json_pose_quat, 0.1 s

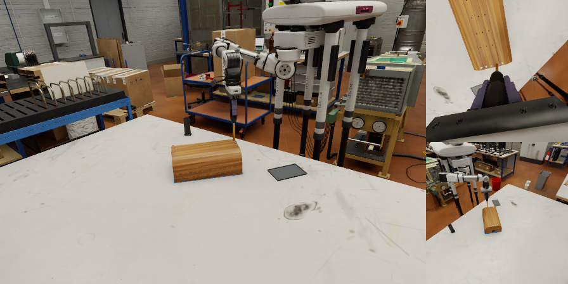R 639 74 267, 0 0 -100, -41 -91 0, 31. Base. Camera 1323 1011 661, -47 -77 -42, -84 54 -5
{"arm": {"position": [0.639, 0.074, 0.267], "rotation": [0.000, 0.978, -0.207, -0.001], "gripper": 0.031}, "base": [0.000, 0.000, 0.000]}

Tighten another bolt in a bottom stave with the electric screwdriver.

{"arm": {"position": [0.640, 0.073, 0.269], "rotation": [0.002, 0.978, -0.207, 0.000], "gripper": 0.000}}
